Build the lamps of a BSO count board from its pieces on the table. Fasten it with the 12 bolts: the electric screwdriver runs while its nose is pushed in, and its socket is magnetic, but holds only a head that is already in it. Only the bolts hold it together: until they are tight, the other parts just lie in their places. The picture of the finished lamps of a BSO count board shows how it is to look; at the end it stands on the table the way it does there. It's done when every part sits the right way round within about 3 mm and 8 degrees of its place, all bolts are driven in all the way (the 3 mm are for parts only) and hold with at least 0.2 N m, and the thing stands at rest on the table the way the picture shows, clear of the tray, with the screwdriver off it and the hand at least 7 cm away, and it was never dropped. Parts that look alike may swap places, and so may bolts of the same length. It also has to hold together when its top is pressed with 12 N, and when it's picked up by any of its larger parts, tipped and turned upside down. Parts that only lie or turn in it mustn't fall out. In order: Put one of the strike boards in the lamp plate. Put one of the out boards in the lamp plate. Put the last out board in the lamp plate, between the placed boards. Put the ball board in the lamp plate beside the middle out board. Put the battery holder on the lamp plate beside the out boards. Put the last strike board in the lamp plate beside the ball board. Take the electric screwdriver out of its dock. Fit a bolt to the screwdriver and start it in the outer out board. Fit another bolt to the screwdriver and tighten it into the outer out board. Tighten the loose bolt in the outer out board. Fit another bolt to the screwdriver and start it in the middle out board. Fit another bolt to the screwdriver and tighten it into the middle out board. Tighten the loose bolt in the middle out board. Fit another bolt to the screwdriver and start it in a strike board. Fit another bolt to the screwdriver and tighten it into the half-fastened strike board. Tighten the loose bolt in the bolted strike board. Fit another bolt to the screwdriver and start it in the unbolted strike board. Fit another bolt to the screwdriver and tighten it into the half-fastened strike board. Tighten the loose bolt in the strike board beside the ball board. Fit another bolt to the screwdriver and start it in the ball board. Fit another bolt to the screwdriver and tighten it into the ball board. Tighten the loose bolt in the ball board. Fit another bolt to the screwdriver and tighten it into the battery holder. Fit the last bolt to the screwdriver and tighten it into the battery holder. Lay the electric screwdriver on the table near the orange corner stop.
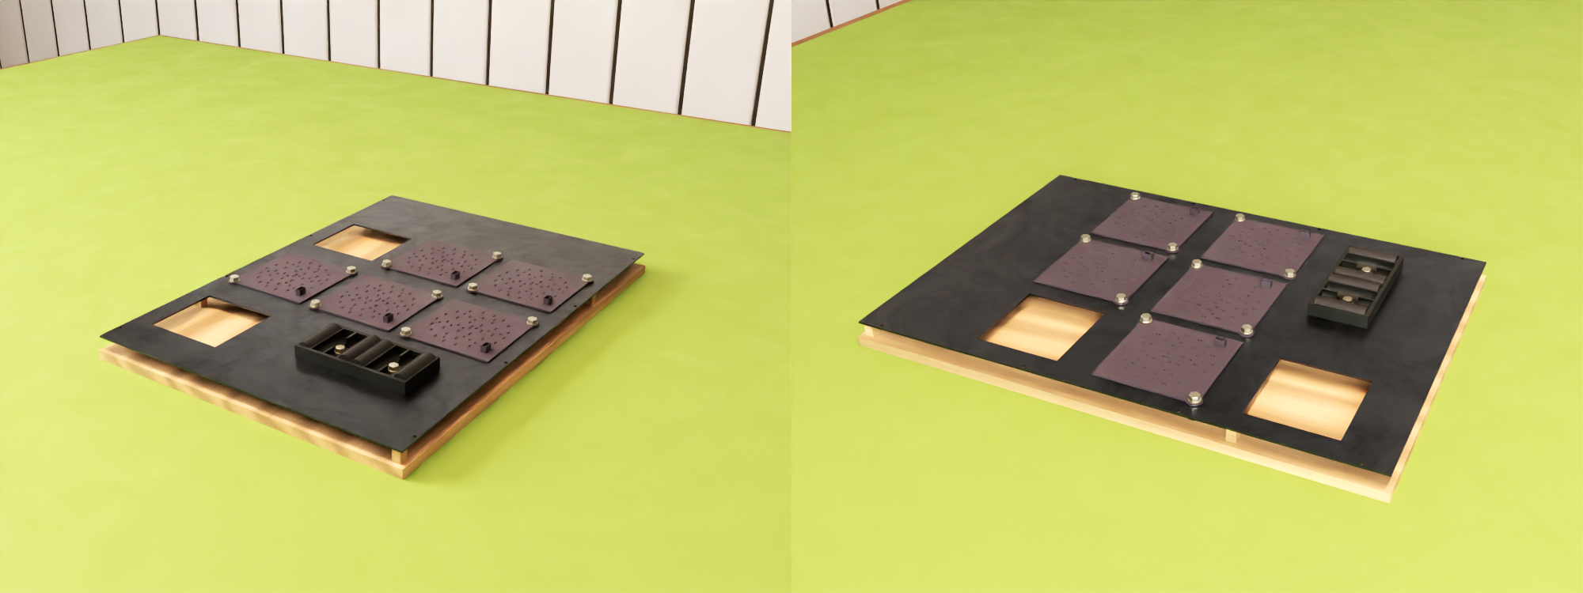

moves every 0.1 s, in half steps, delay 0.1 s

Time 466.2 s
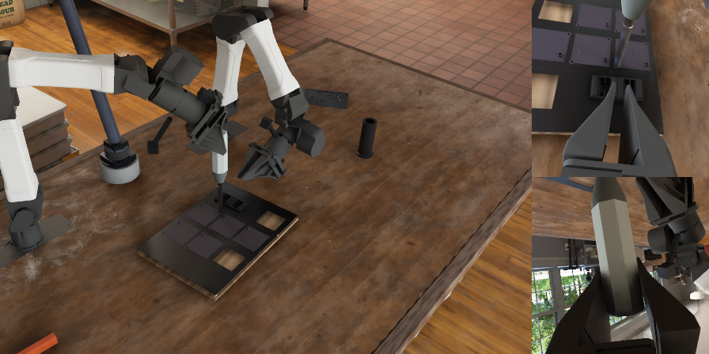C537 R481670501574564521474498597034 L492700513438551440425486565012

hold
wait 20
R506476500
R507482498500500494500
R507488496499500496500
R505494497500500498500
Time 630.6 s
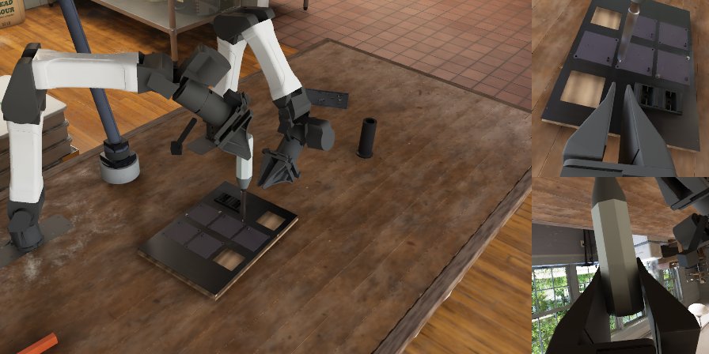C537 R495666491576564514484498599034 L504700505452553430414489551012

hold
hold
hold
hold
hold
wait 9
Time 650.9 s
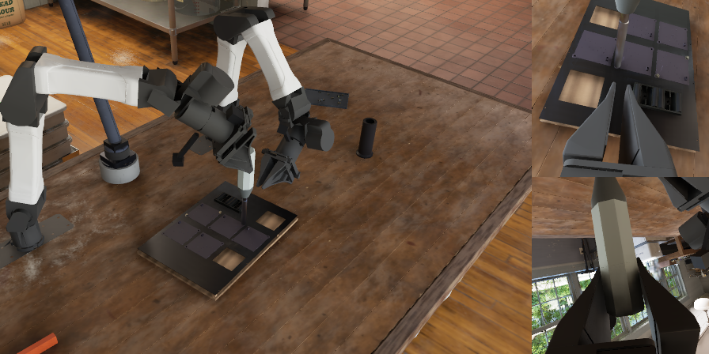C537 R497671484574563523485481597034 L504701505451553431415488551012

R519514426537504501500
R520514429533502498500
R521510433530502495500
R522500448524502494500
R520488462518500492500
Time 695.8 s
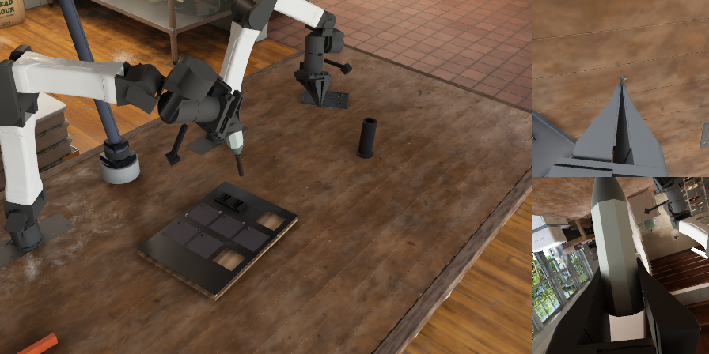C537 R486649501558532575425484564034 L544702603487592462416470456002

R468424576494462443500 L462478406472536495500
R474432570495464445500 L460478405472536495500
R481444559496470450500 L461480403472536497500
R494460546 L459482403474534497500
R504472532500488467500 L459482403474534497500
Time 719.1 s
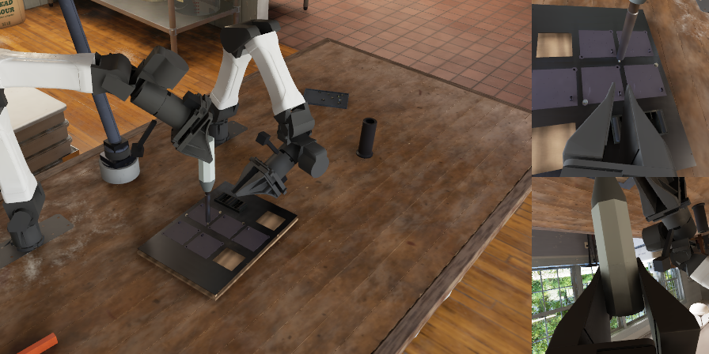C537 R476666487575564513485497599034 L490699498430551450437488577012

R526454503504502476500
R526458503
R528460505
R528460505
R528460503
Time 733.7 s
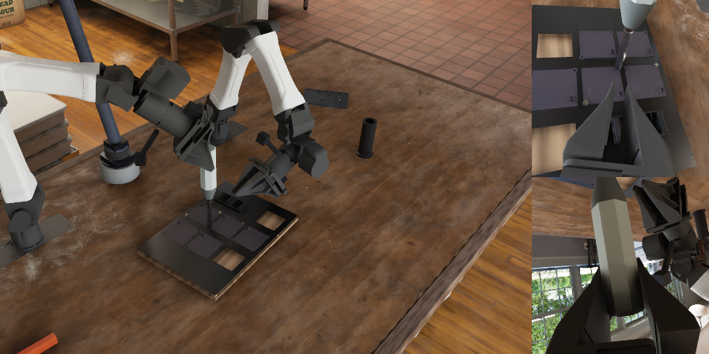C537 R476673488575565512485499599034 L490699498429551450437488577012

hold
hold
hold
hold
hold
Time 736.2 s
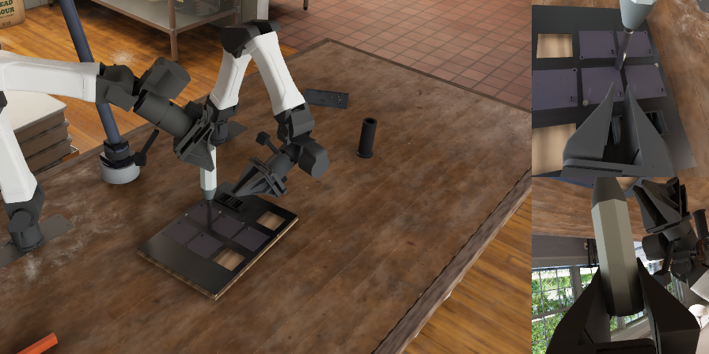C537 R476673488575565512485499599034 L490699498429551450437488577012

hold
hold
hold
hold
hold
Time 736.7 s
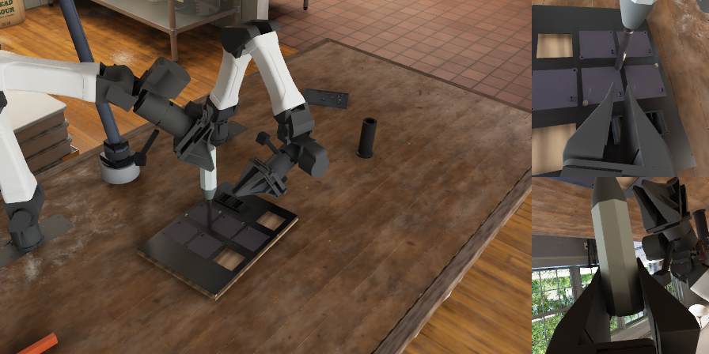C537 R476673488575565512485499599034 L490699498429551450437488577012

hold
hold
hold
hold
hold
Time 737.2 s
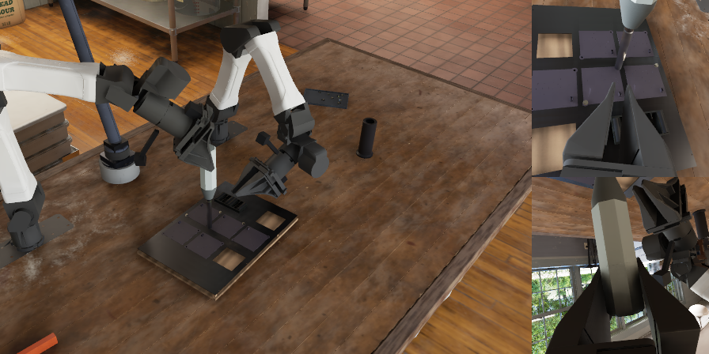C537 R476673488575565512485499599034 L490699498429551450437488577012

hold
hold
hold
hold
hold
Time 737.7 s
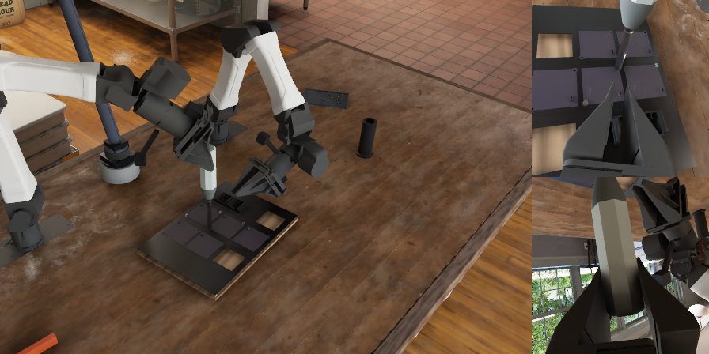C537 R476673488575565512485499599034 L490699498429551450437488577012

hold
hold
hold
hold
hold
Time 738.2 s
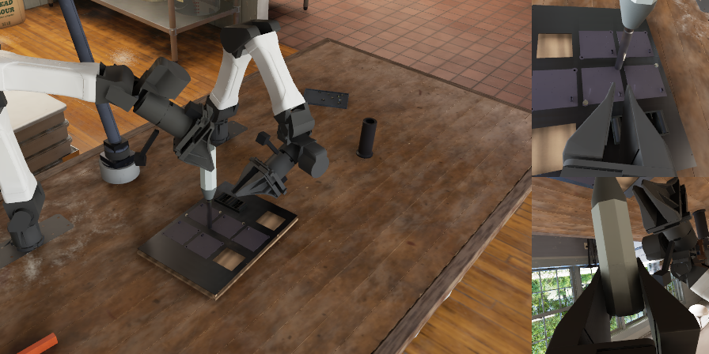C537 R476673488575565512485499599034 L490699498429551450437488577012

hold
R426610489493502550500
R432600491494502548500
R443584490496502540500
R455562489498502532500
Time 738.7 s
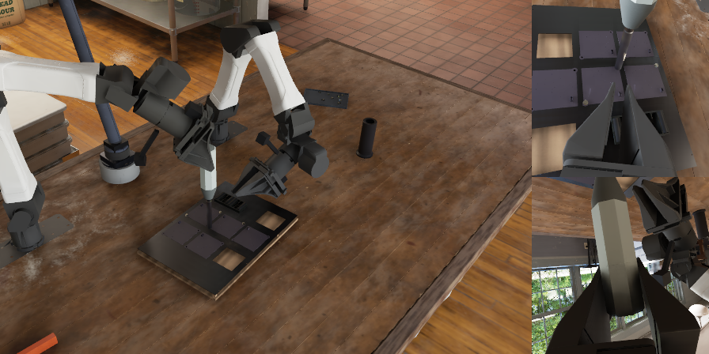C537 R476672487575565512485499599034 L490699498429551450437488577012

R469540490500500523500
R482520489505502514500
R493510480510502509500
R500506469517502506500
R506506454525502506500
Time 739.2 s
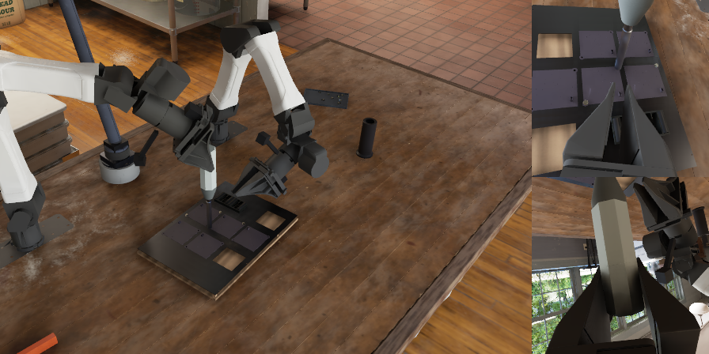C537 R476671485575564516485493599034 L490699498429551450437488577012

R509508442532504506500
R513510433536504505500
R517510426537504501500
R519508424535504499500
R520508429532504496500
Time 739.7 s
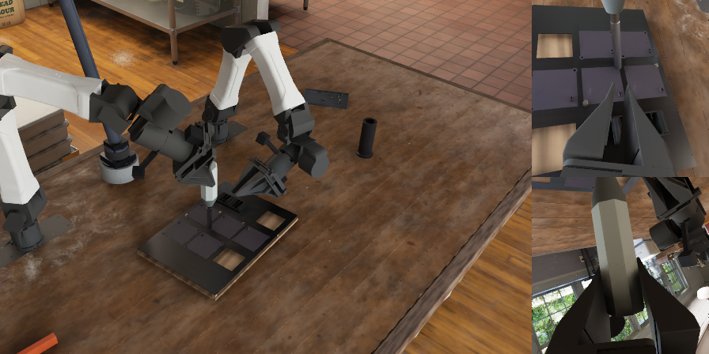C537 R478672473573559535486463592034 L490699498429551450437488577012

R520502439526502494500
R518492455518500492500
R518476471513498491500
R514460485507498487500
R514444493504496484500
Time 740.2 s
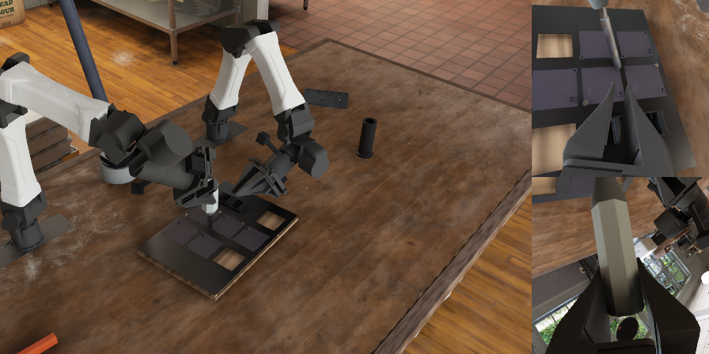C537 R478674467573554542488450586034 L490699498429551450437488577012

R514432502
R517426504503494482500
R517430504
R516440504
R513448505
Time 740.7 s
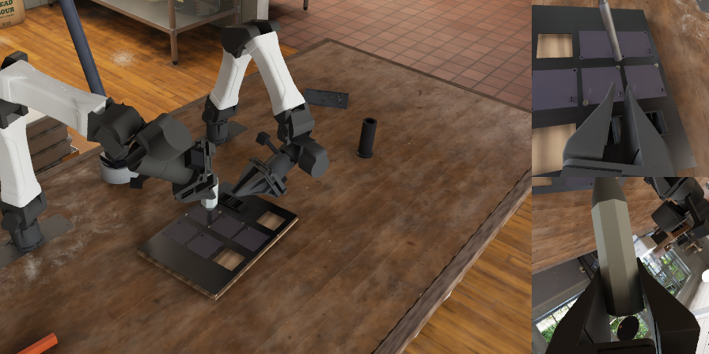C537 R479669467573554543487449585034 L490699498429551450437488577012

hold
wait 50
R516454510498496483500 L506500500500498502500
R518452519492498482500 L517500506502494500500
R524448529483502479500 L532502512502490500500
R530440545473504477500 L553506518502484500500
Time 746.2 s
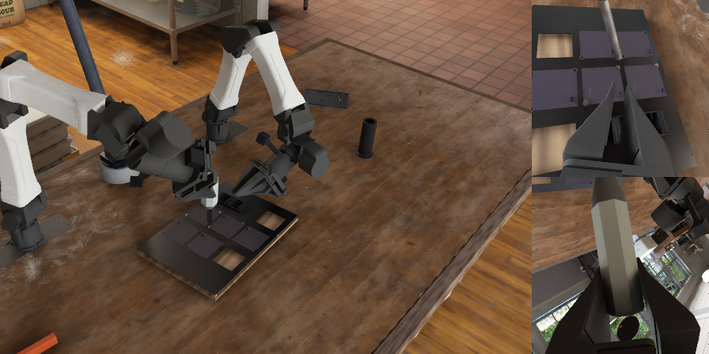C537 R479669468573556540488453587034 L492699498431551449435488575012

R535430558468508471500 L567506521502480500500
R539426566465512468500 L575506523502480500500
R542422569464514464500 L569506522502482500500
R544418569465518460500 L557506519502486499500
R543418567470518457500 L538506514
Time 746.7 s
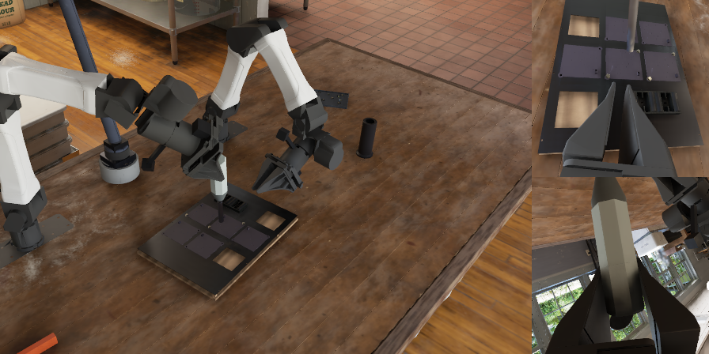C537 R484666480579558519493478597034 L505699502438551440426487565012

R538418561476518455500 L523506508500496498500
R535424550483516454500
R530432535489514456500
R526438521494510459500
R524440510497508464500
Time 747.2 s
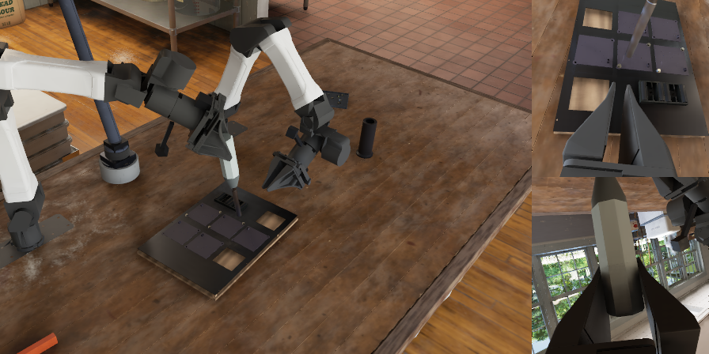C537 R487666490587550502501495600034 L507699503440551439424487564012

R522436504
hold
R522426502
hold
hold
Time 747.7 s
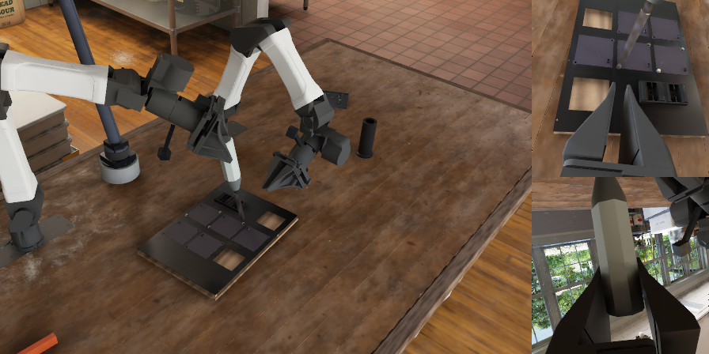C537 R487667490587549500502496600034 L507699503440551439424487564012

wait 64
R522424502
R524430502
R526436503
R526438503
R524440502505502472500
R524444502
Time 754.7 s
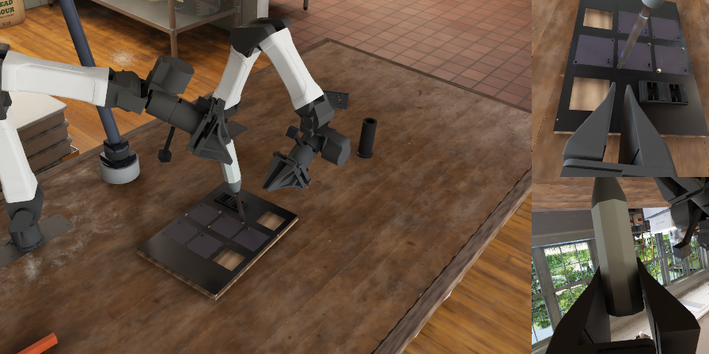C537 R487669490587549500502496600034 L507699503440551439424487564012

R524448502
R522450502503502474500
R522452504504502478500
R524454502503502482500
R529460501502502490500
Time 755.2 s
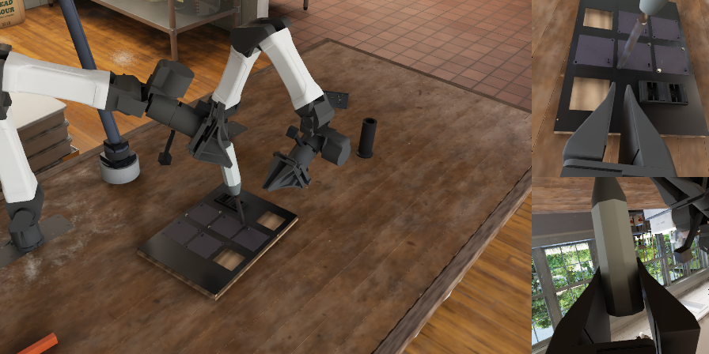C537 R487670490587549500503496600034 L507699503440551439424487564012

R537466501502502499500
R546472506500500506500
R552476505501500513500
R553478503500500516500
R545478501501502513500
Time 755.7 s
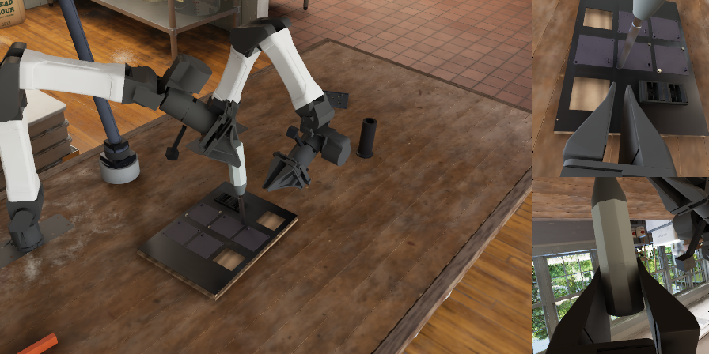C537 R493670490580560499503498600034 L507699503440551439424487564012

R537480501502502507500
R527482501
R520482501503500497500
hold
hold
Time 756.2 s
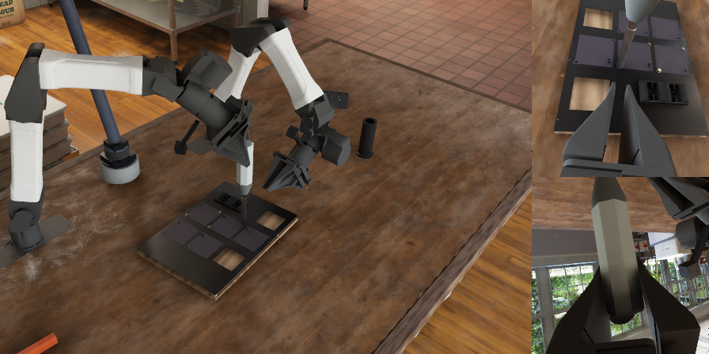C537 R496670490576565498503499600034 L508699503440551439424487564012

hold
hold
hold
hold
hold
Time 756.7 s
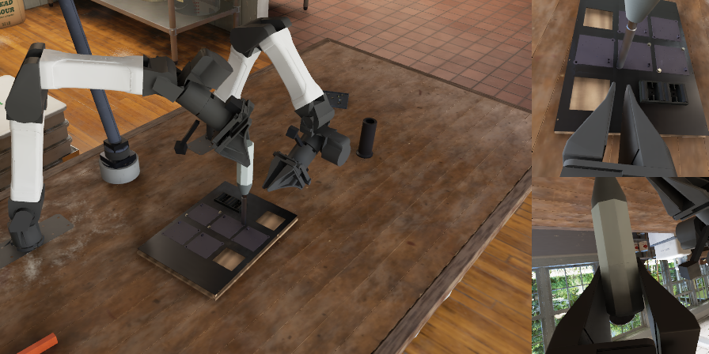C537 R496670490576565498503499600034 L508699503440551439424487564012

hold
hold
hold
hold
hold
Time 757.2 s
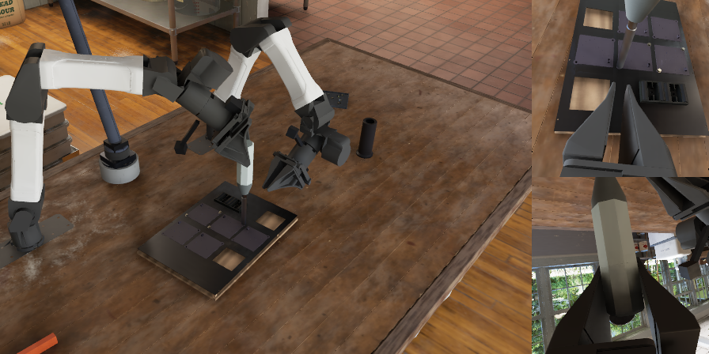C537 R496670490576565498503499600034 L508699503440551439424487564012

hold
hold
hold
hold
hold
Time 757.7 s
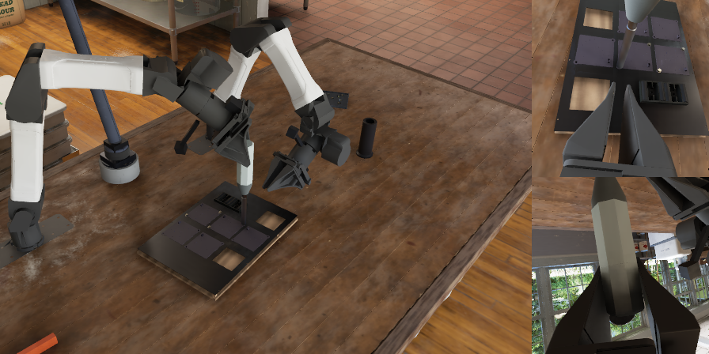C537 R496670490576565498503499600034 L508699503440551439424487564012

hold
hold
hold
hold
hold
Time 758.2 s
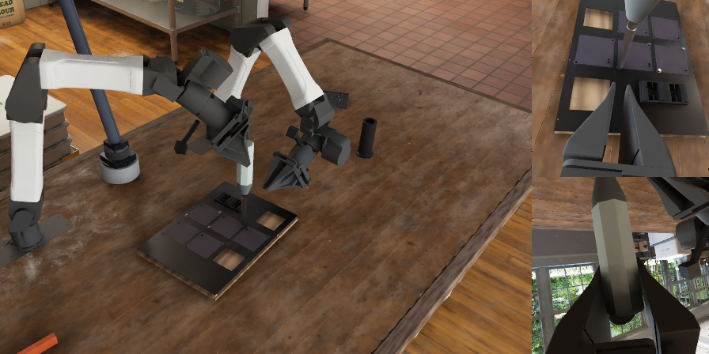C537 R496670490576565498503499600034 L508699503440551439424487564012

hold
hold
hold
hold
hold
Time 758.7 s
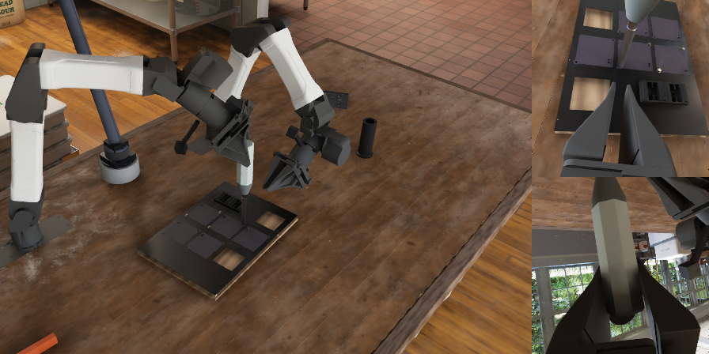C537 R496670490576565498503499600034 L508699503440551439424487564012

hold
hold
hold
hold
hold
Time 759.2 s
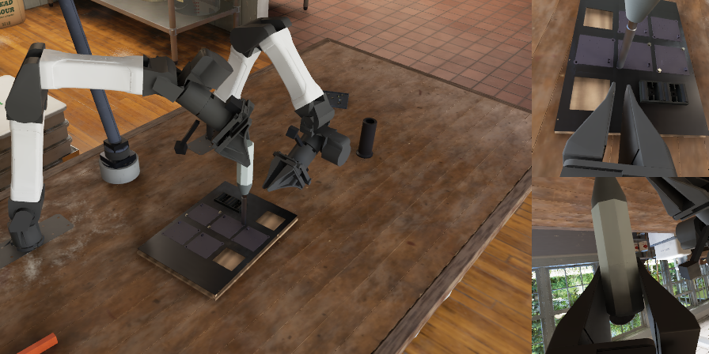C537 R496670490576565498503499600034 L508699503440551439424487564012

hold
hold
hold
hold
hold
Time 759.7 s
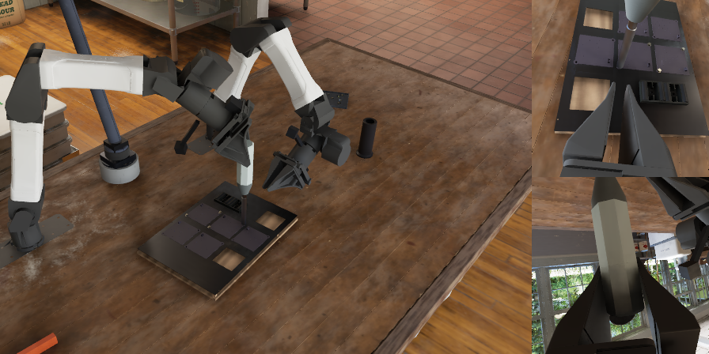C537 R496670490576565498503499600034 L508699503440551439424487564012

hold
hold
hold
hold
hold
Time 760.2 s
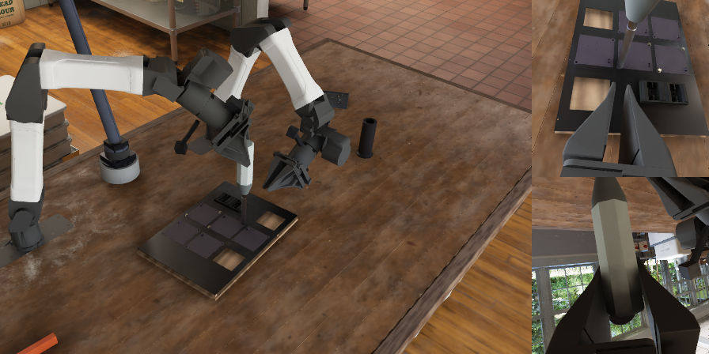C537 R496670490576565498503499600034 L508699503440551439424487564012

hold
hold
hold
hold
hold
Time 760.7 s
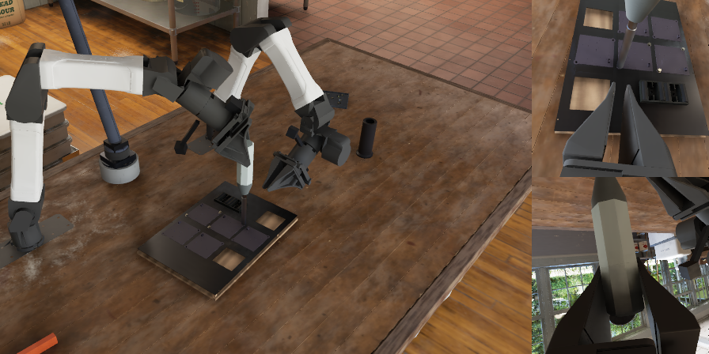C537 R496670490576565498503499600034 L508699503440551439424487564012

hold
hold
R510490501501500496500
R504504501500500500500
R492524498498500508500
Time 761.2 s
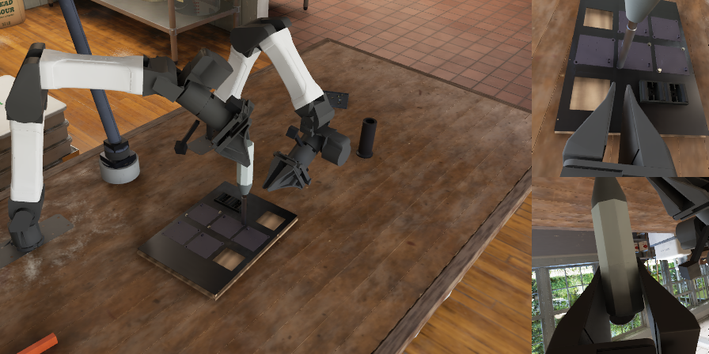C537 R496671490576565498503499600034 L508699503440551439424487564012

R478550496497500518500
R462576494497500528500
R446600492496500540500
R436614494494498546500
R427624494493498552500
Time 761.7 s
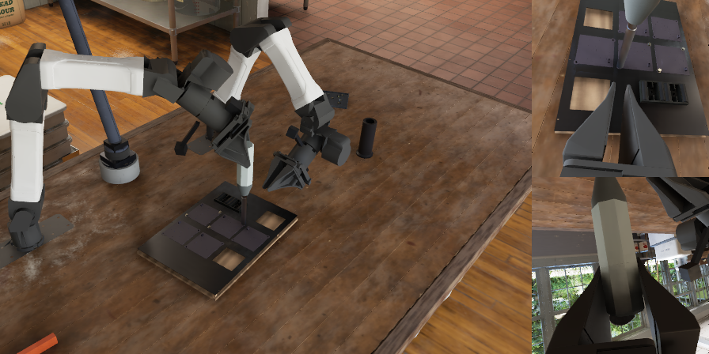C537 R496672490575566498503499600034 L508699503440551439424487564012

R423626493
R423626493495498552500
hold
R425626495494498554500
hold
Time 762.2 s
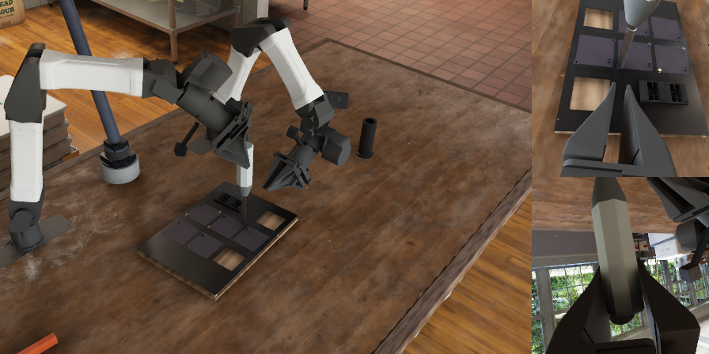C537 R496672490576566498503499600034 L508699503440551439424487564012

hold
hold
R425626493
hold
hold
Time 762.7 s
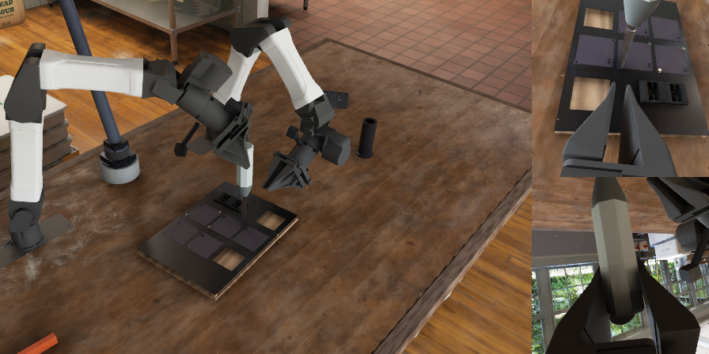C537 R496672490575566498503499600034 L508699503440551439424487564012

hold
hold
hold
hold
hold
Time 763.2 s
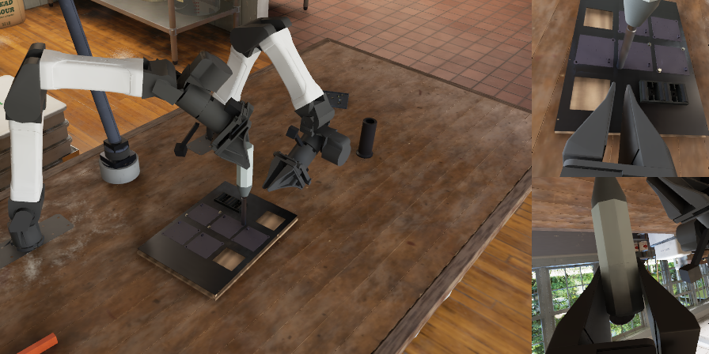C537 R496672490576566498502500600034 L508699503440551439424487564012

hold
hold
hold
hold
hold
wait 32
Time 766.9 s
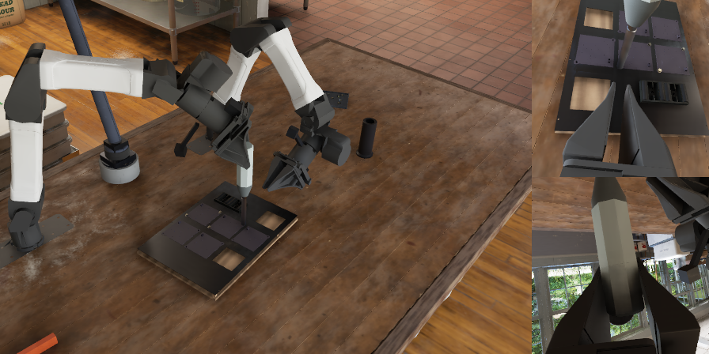C537 R496673490575566499502500600034 L508699503440551439424487564012

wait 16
R428620492495500552500
R434610493493500550500
R444596494495500544500
R459572492497500534500
R470550495500500525500
R484526492504500516500
R492512483510502511500
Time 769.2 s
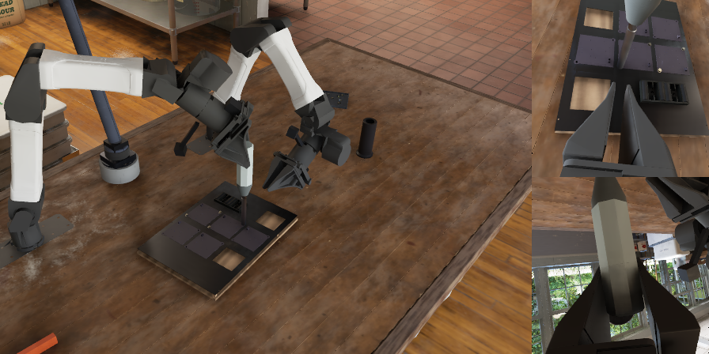C537 R496671490576565500502498600034 L508699503440551439424487564012

R499508471516502508500
R505508458525502508500
R506510444533504508500
R509514434537504507500
R510516430538504506500
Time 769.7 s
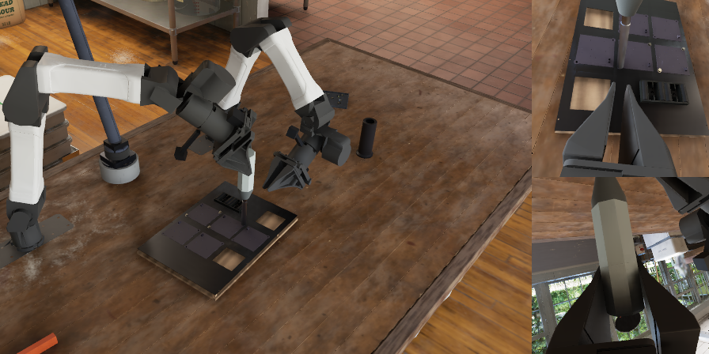C537 R497671482574566511503479598034 L508699503440551439424487564012

R514516429536504503500
R518510430533504498500
R520502439530502495500
R518492455522500493500
R518476471515500491500
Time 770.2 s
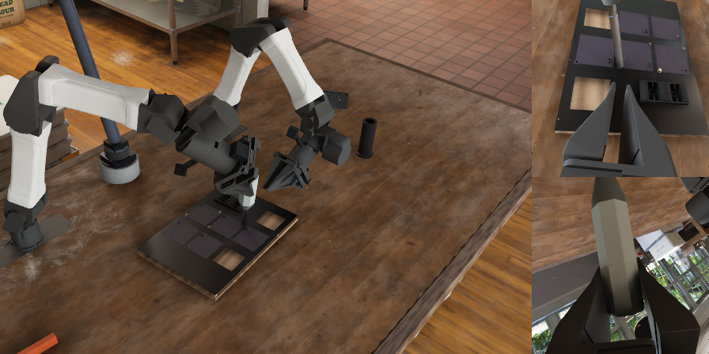C537 R498674471572562530505453588034 L508699503440551439424487564012

R517456484510498486500
R517438492504498483500
R517426498504496483500
R518422503503496480500
R520424503
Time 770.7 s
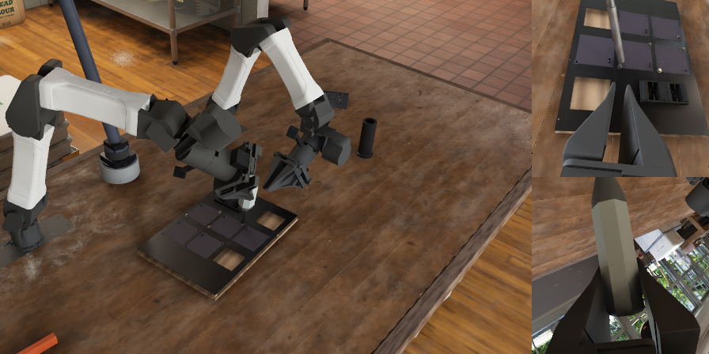C537 R498671469572562531505450587034 L508699503440551439424487564012

R517432504
R517438504
hold
hold
hold
